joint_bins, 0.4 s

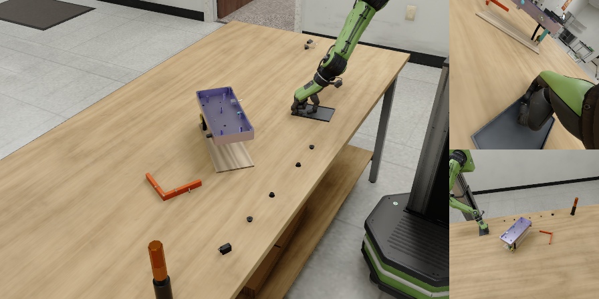R joints -37 46 88 -37 84, 231 -509 1, -2 3 -100, 62 -78 -3, 5, tips 18 33 106, 18 62 108, 7 44 74, -10 40 66. Torso joints 816. Base. Camera 1603 205 937, -63 -51 -58, -61 79 -4

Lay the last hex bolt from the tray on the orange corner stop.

130 126 124 133 123 14 128 128 128 128 128 128 128 128 128 128 128 128 128 128 128 128
